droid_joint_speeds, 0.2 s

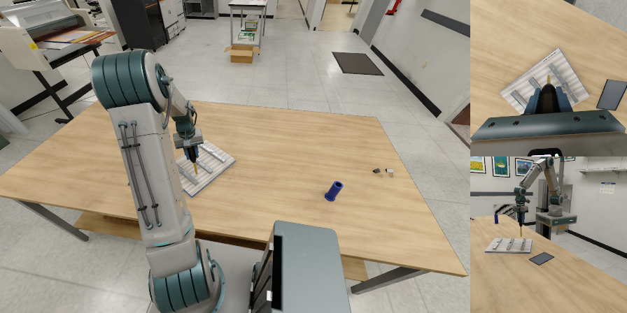R joints 62 30 -11 107 7 45 -14, 221 -457 184, -1 2 -100, 89 46 0, 29. Torso joints 533. Base. Head -80 47. Camera -62 71 784, 12 -67 -73, -98 -17 0

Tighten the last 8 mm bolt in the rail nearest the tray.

[-0.11, -0.03, 0.01, 0.13, 0.00, -0.10, 0.10, 0.82, 0.000, 0.000, 0.000, 0.00, 0.00, 0.00]
